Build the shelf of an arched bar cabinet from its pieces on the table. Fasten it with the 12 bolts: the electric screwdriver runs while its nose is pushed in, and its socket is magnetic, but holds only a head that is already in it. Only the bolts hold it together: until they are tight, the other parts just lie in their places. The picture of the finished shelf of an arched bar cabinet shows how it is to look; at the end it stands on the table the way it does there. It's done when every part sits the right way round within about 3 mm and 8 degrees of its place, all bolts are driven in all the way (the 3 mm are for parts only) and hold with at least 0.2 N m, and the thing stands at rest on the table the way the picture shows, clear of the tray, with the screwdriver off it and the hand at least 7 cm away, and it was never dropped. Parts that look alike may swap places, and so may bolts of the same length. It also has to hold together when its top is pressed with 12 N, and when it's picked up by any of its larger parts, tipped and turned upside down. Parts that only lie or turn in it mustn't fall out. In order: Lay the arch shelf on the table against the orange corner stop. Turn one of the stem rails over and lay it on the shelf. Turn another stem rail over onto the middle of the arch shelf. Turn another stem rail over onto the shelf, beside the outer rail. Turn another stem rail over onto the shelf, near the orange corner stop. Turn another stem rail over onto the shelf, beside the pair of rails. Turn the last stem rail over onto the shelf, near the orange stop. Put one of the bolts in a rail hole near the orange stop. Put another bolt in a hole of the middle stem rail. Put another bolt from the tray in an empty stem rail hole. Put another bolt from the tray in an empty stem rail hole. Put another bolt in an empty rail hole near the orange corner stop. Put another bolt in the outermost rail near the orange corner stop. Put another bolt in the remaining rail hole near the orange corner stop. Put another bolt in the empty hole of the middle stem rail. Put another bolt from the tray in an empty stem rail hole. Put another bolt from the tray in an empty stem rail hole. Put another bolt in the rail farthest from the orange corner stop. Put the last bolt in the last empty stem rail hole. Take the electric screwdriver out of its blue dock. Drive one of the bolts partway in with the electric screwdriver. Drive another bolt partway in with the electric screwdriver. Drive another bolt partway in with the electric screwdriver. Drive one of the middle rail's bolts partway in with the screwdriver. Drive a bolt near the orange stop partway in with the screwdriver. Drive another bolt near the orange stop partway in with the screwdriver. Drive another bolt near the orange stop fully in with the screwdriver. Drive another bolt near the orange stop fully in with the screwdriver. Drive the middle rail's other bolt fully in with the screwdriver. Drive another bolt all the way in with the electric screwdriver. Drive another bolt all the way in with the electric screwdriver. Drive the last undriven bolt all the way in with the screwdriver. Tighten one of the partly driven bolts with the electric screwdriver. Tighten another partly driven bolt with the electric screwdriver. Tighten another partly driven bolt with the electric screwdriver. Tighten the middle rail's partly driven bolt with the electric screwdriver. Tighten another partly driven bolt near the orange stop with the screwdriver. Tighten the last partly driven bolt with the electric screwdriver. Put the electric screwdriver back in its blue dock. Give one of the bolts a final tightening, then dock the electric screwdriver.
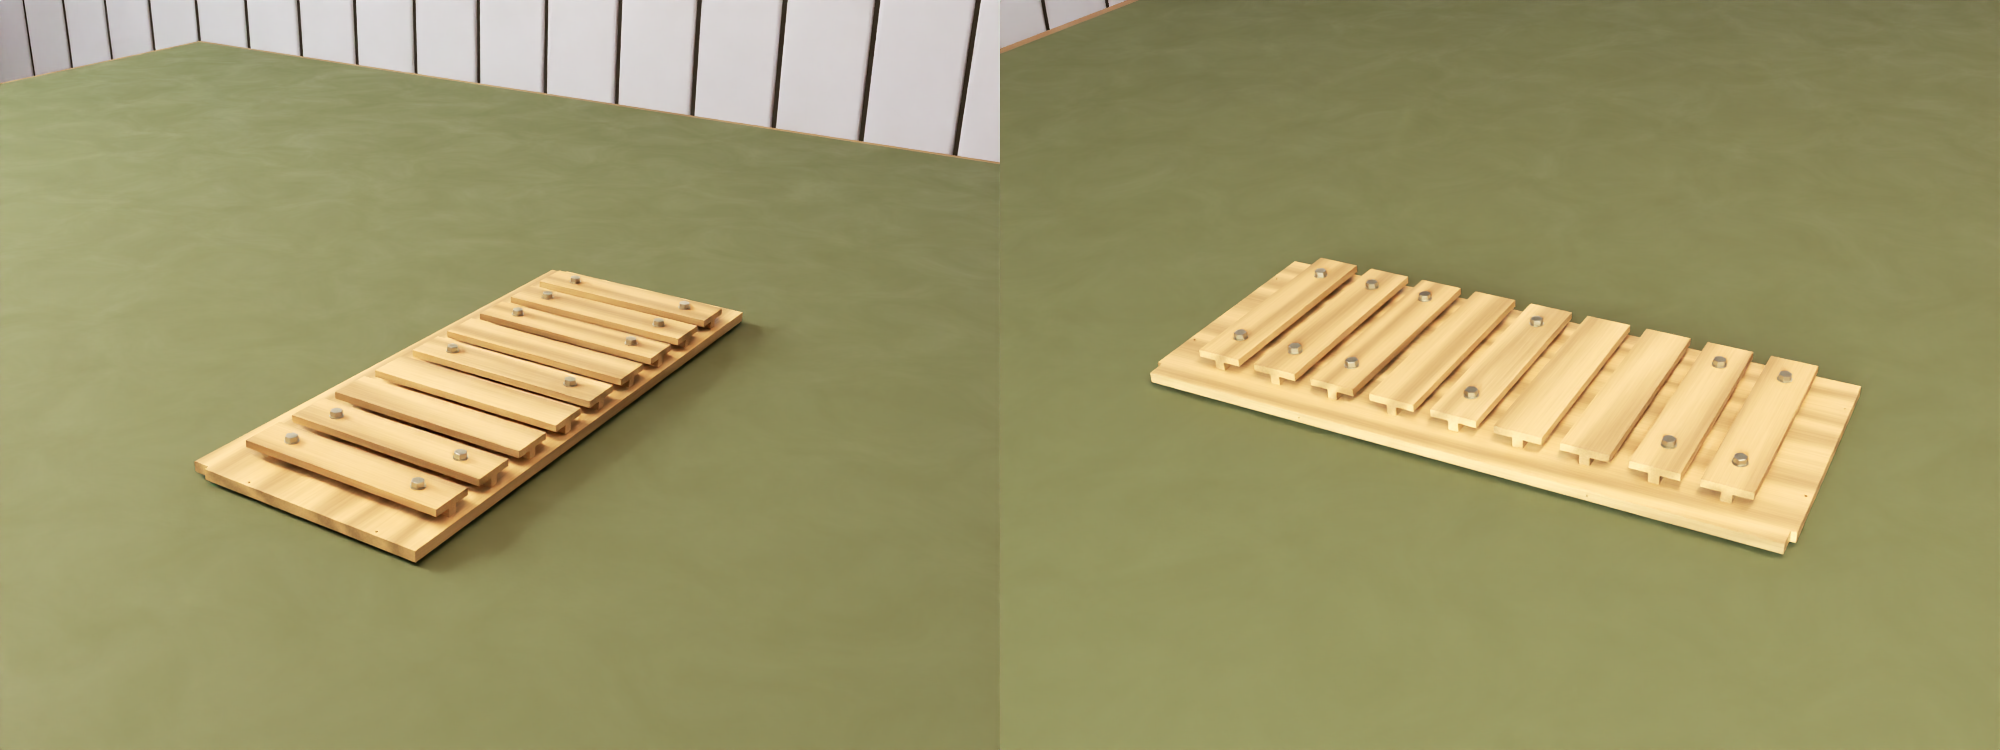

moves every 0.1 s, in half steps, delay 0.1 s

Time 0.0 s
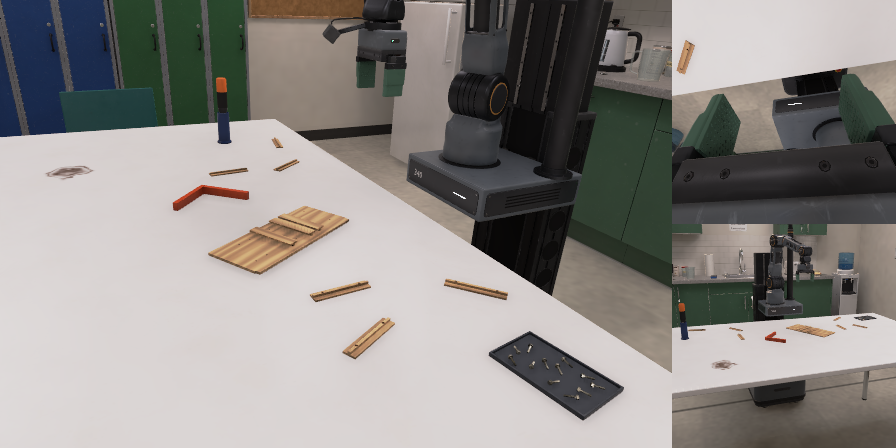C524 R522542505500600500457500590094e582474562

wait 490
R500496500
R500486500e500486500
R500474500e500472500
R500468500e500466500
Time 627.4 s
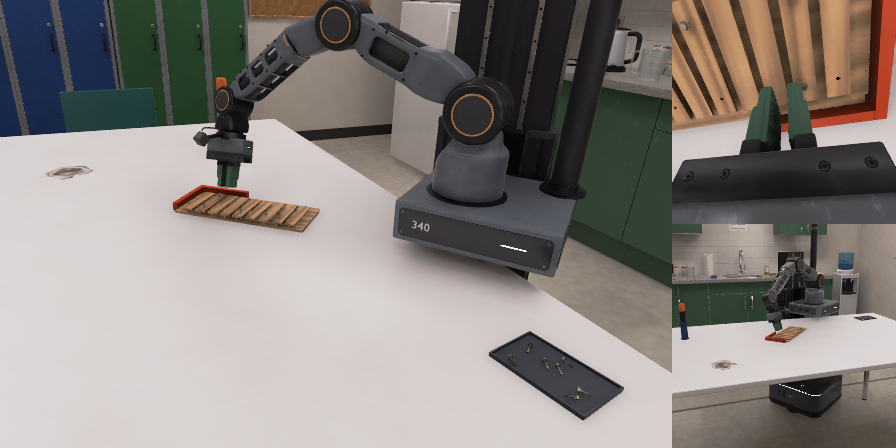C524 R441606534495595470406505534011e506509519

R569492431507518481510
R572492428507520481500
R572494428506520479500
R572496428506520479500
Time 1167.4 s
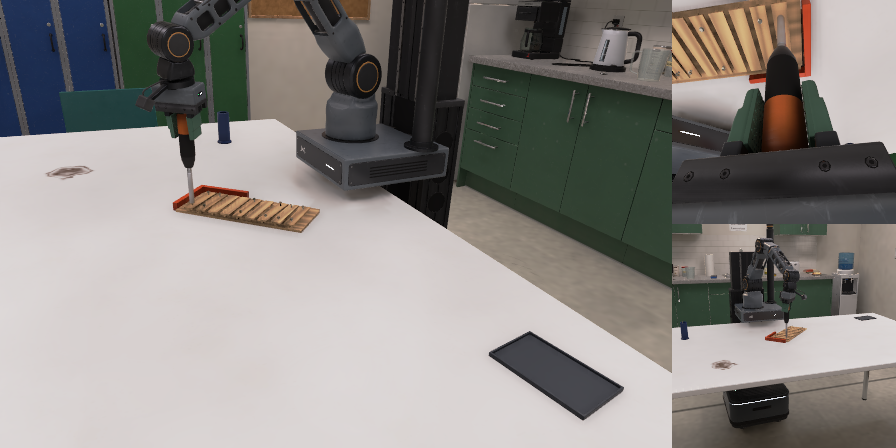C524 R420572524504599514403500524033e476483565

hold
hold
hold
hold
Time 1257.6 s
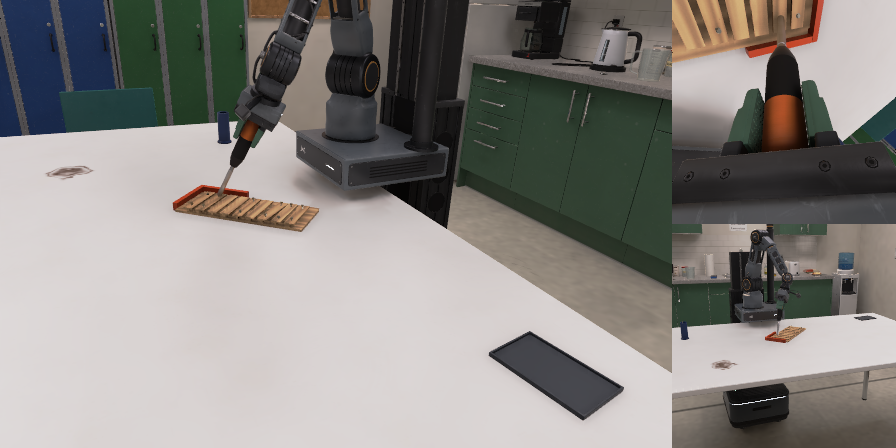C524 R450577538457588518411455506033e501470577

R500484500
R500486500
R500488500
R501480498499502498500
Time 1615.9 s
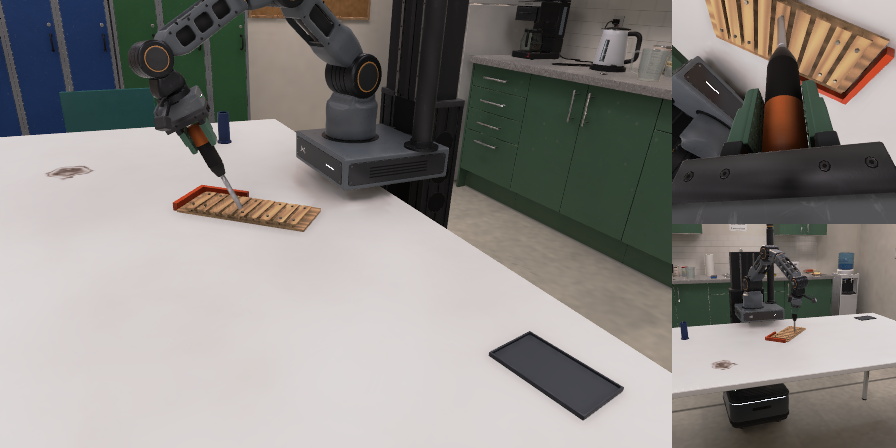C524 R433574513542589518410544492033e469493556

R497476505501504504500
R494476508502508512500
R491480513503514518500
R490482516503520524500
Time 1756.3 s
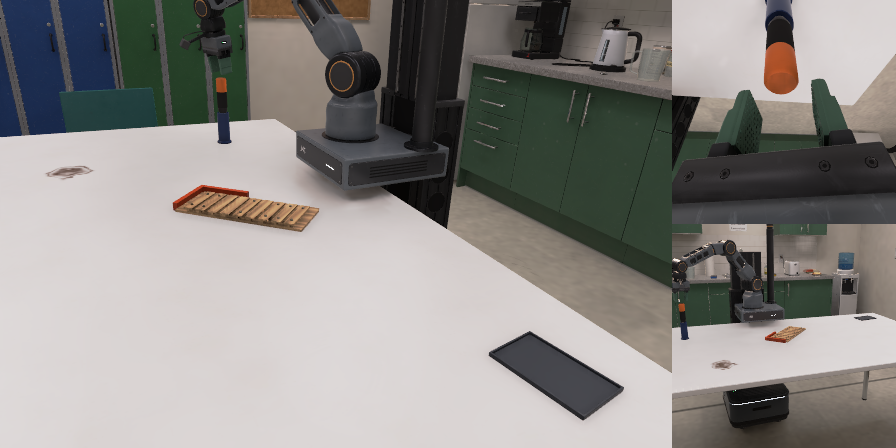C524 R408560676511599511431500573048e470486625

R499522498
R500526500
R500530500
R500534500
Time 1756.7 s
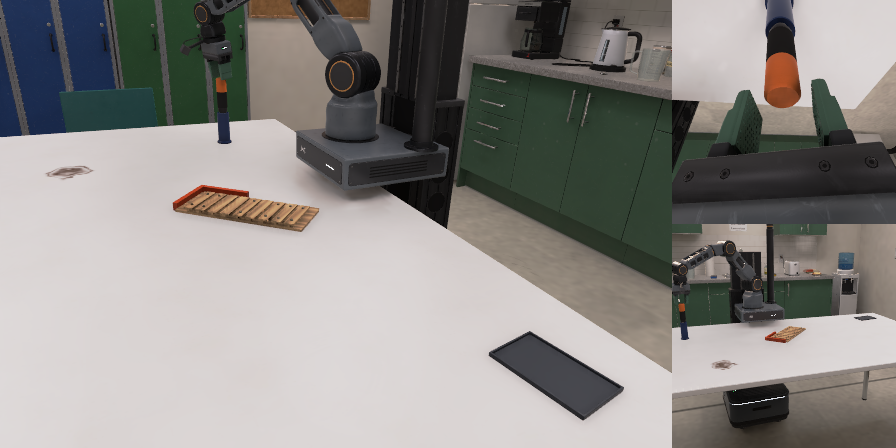C524 R408565676511599511431500573048e468487625

R500536500
R500536500
R500532500
R500526500
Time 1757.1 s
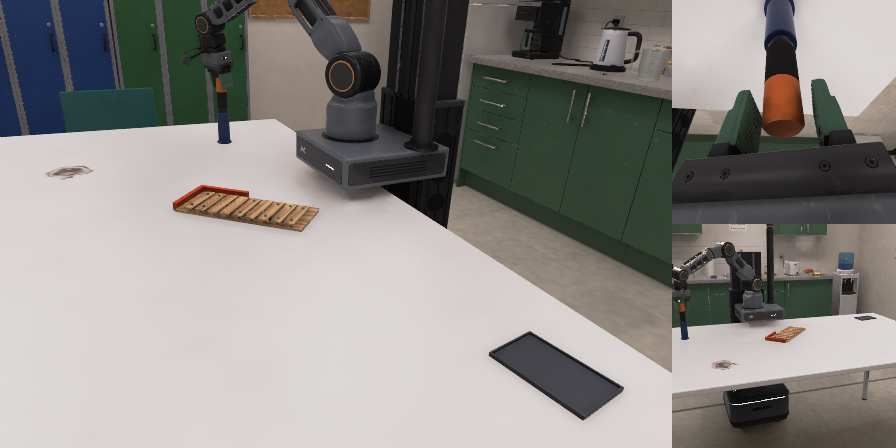C524 R408573676511599511431500573048e467490627

R500518500
R500512500
hold
hold
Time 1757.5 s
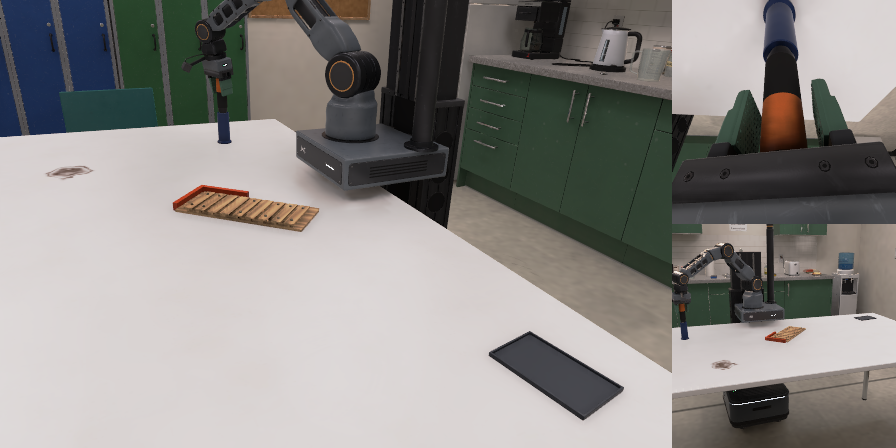C524 R408576676511599511431500573048e466490627

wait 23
R500500500500500500460
R500500500500500500460
R500500500500500500460
R500500500500500500460
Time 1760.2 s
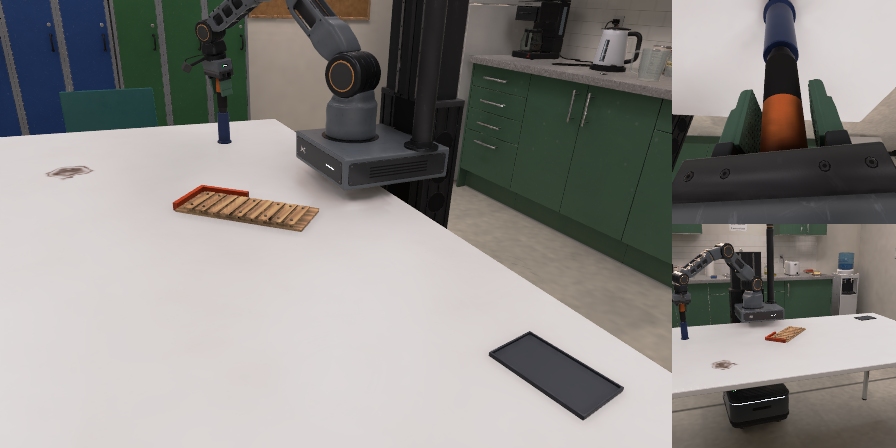C524 R408576676511599511431499573035e466490627

R500500500500500500465
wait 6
R498494501
R498486501
R500468500
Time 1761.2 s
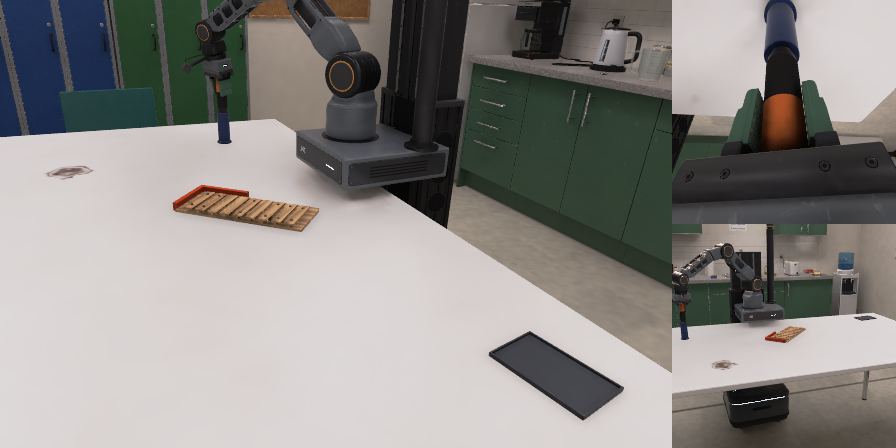C524 R408576676511599511431500573033e466490627

R501450498
R500436500
R500430500
R500428500
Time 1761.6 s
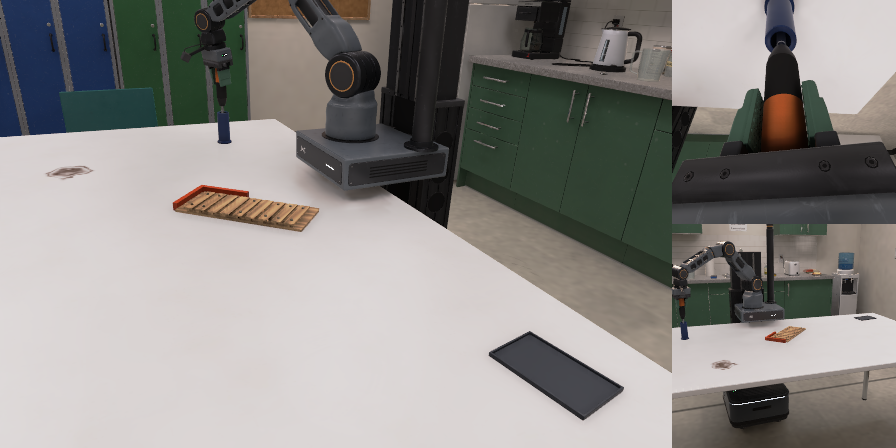C524 R408565676511599511431499572033e469487625

R500426500
R500432500
R500440500
R500454500
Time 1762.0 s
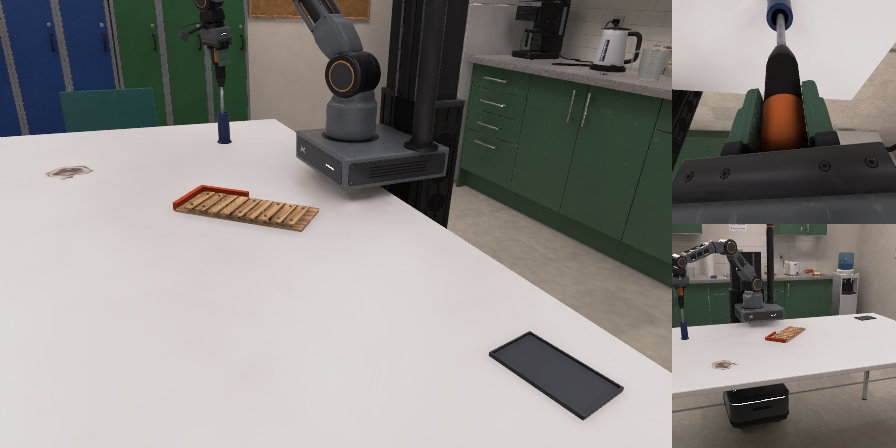C524 R408550676511599511431500572033e472484623

R500468500
R500484492
R500496481500498500500
R504504459500496500500
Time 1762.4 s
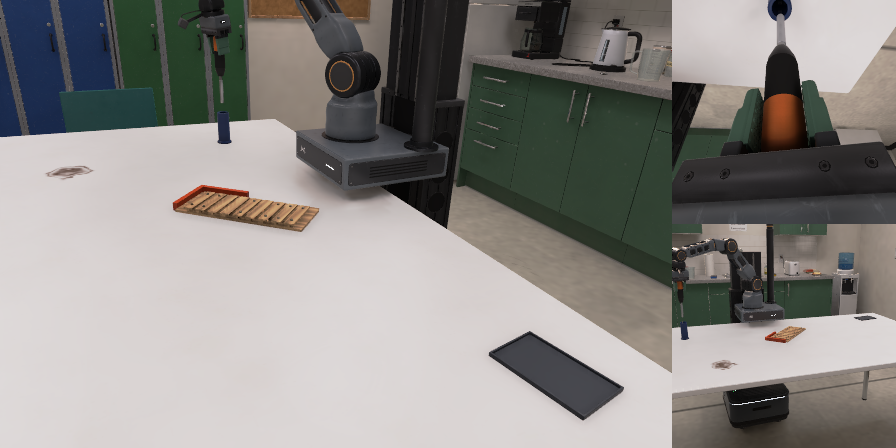C524 R408544675511599511431500572033e473483622

R506508438500494500500
R506510417500492500500
R507510406498490501500
R507510401498490501500
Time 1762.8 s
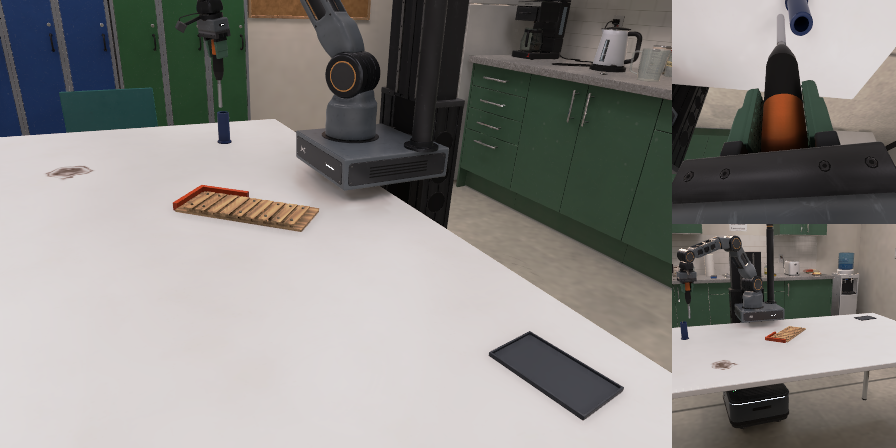C524 R409546660510599512427499569033e478477613

R509512399500490500500
R507514400499490498500
R505512402498492499500
R506512404498492501500
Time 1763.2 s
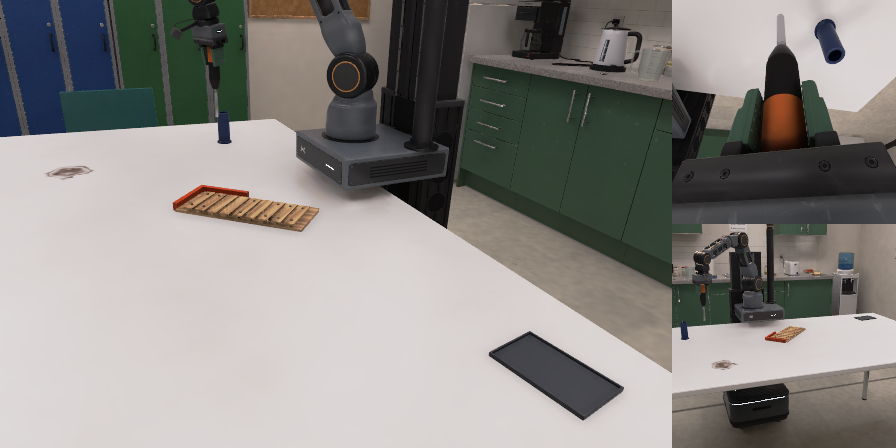C524 R411550638510599512422500563033e483473605

R507514401500490500500
R509514399500490500500
R507514400498490501500
R507512401498490501500
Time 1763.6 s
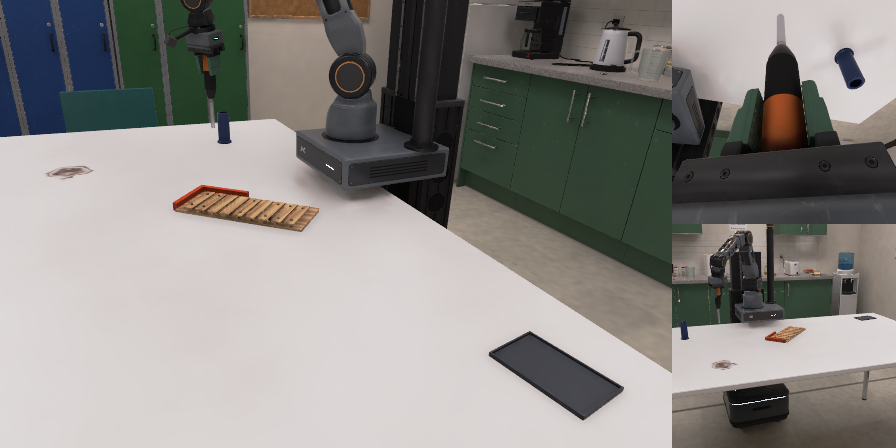C524 R413553616508599513418499557033e486471598

R507512401498490501500
R507514400499490498500
R507514400499490498500
R507514400498490501500
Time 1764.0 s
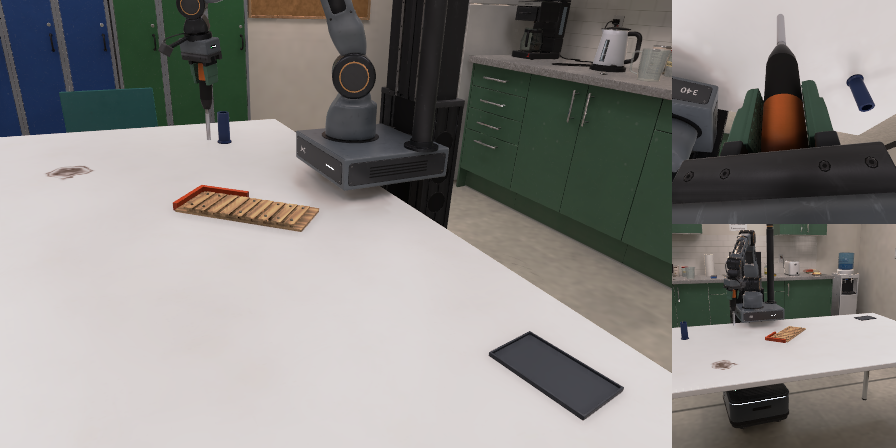C524 R415556595508599514414500551033e487471593

R507512400498490501500
R505512400500490500500
R504514398500490500500
R506514398498490501500
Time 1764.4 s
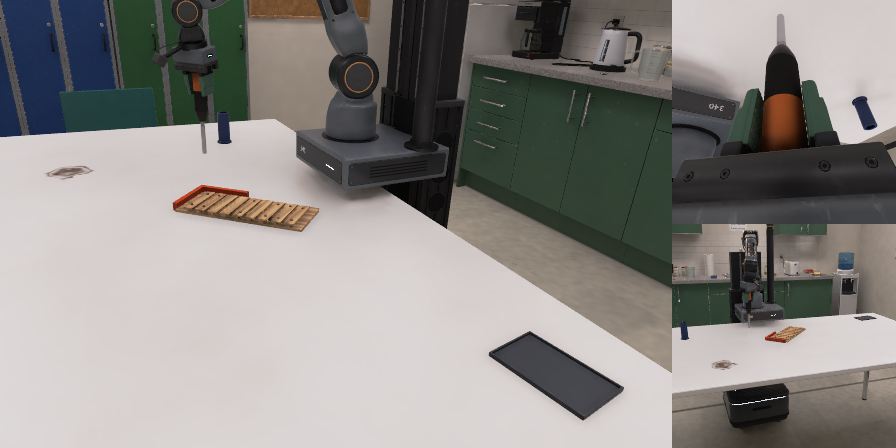C524 R416560573506599514410500544033e485472586

R505514400498490501500
R505514400498492499500
R505514400499492498500
R505514400500490500500
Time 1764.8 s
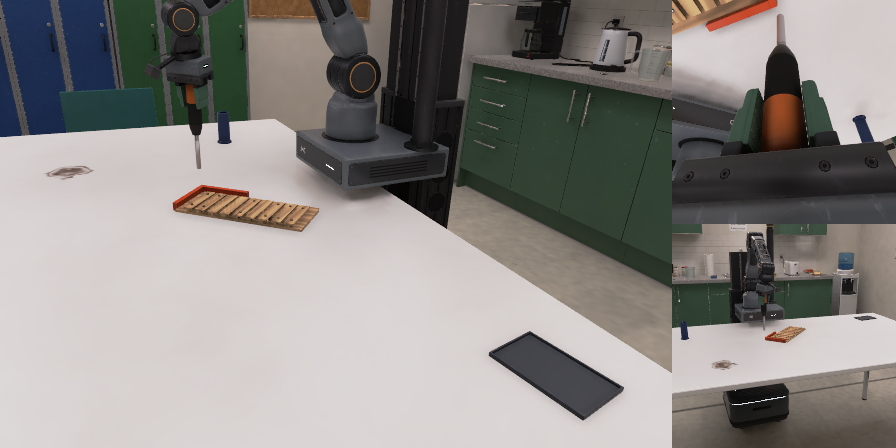C524 R418563551506599514407500538033e481476578

R505514400498490501500
R505512408498490501500
R504510419498492501500
R504508438500494500500
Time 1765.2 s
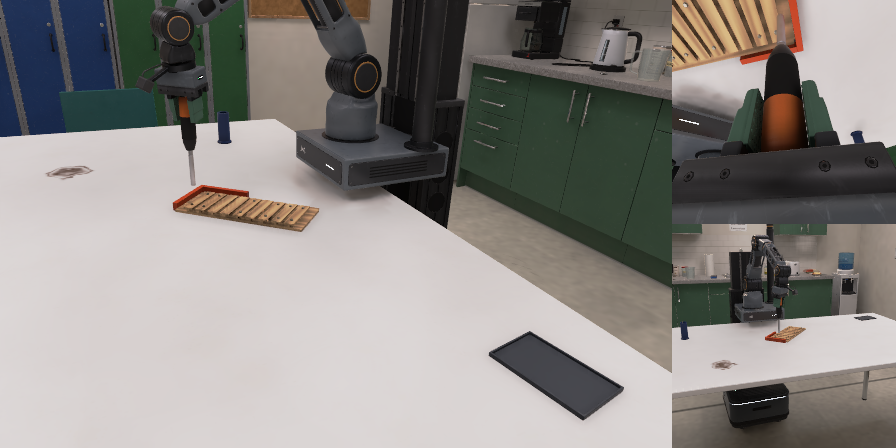C524 R419566531505599514405500531033e477480568

R502504460500496500500
R500500479
hold
hold
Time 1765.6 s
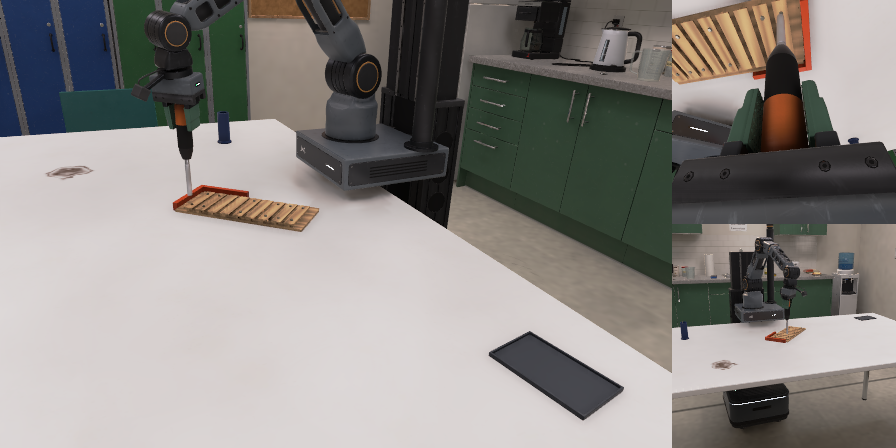C524 R420567523504599514404500528033e476482565

hold
hold
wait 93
R501502502500502500500
R501506504500506500500
